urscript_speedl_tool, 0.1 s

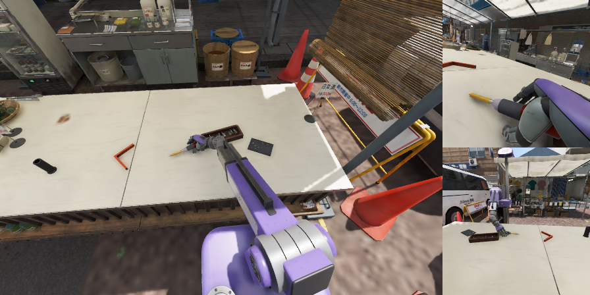R -183 867 632, -55 83 -7, -50 -27 82, 51, tips 15 15 122, 21 82 123, 4 79 123, -12 82 120, -28 82 106. Base. Head -5 54. Camera 1653, 0 81 59, 100 0 0

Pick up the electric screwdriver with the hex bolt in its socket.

speedl(in_tool([0.000, 0.000, 0.000, 0.00, 0.00, 0.00]), a=5)
rq_move(130)
set_thumb([0.000, 0.000, 0.000])
set_index([0.000, 0.000, 0.000])
set_middle([0.000, 0.000, 0.000])
set_ring([0.000, -0.013, 0.000])
set_little([0.000, 0.000, 0.000])
set_base([0.000, 0.000, 0.00])
set_head([0.00, 0.00])
